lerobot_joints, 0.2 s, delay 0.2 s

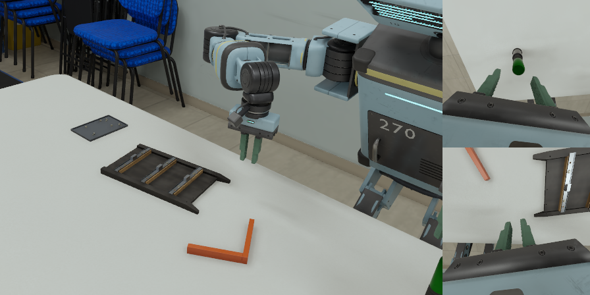R joints 115 69 -80 131 -89 95 -135, 395 -301 882, 0 -1 -100, 28 -96 1, 19. L joints 141 38 -93 92 106 -98 36, 539 201 1007, 0 0 -100, -32 -95 0, 65. Torso joints 342. Base. Camera 1216 227 1461, -69 -52 -50, -63 77 8
{"right_j1.pos": 115.3, "right_j2.pos": 69.1, "right_j3.pos": -79.5, "right_j4.pos": 130.6, "right_j5.pos": -89.0, "right_j6.pos": 95.1, "right_j7.pos": -134.9, "right_grip.pos": 17, "left_j1.pos": 140.8, "left_j2.pos": 37.8, "left_j3.pos": -93.3, "left_j4.pos": 92.0, "left_j5.pos": 105.6, "left_j6.pos": -97.8, "left_j7.pos": 36.0, "left_grip.pos": 59, "t1.pos": 342.2, "forward.pos": 0.0, "left.pos": 0.0, "turn_left.pos": 0.0}

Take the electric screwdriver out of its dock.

{"right_j1.pos": 115.3, "right_j2.pos": 69.1, "right_j3.pos": -79.6, "right_j4.pos": 130.6, "right_j5.pos": -89.1, "right_j6.pos": 95.1, "right_j7.pos": -134.9, "right_grip.pos": 17, "left_j1.pos": 136.2, "left_j2.pos": 38.0, "left_j3.pos": -95.9, "left_j4.pos": 94.4, "left_j5.pos": 101.8, "left_j6.pos": -92.2, "left_j7.pos": 37.2, "left_grip.pos": 51, "t1.pos": 342.6, "forward.pos": 0.0, "left.pos": -0.2, "turn_left.pos": 0.0}
